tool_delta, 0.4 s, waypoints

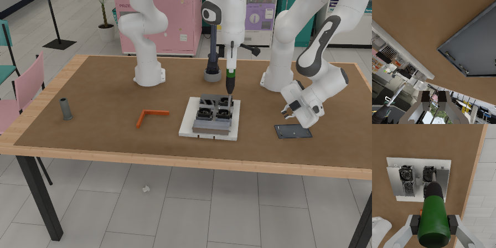R 165 621 1249, 1 100 1, -13 1 -99, 37. L 413 851 1233, -70 70 10, 43 53 -73, 11. Camera 939, -2 59 81, 100 3 0

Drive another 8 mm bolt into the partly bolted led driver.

R500500499500500500463 L501509497490514549500
